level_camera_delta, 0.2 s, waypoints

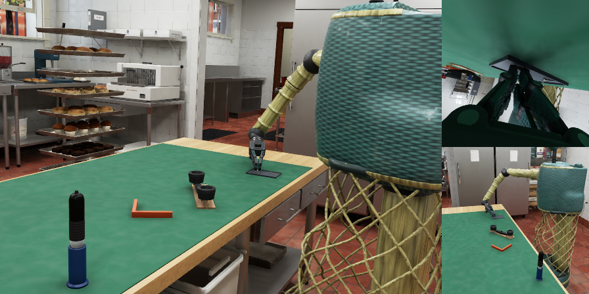R 204 489 2061, -1 50 -87, 100 0 -1, 6. Base. Camera 523, 1 20 98, 100 -5 0

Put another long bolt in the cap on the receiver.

R500497500500500500494 B500500500
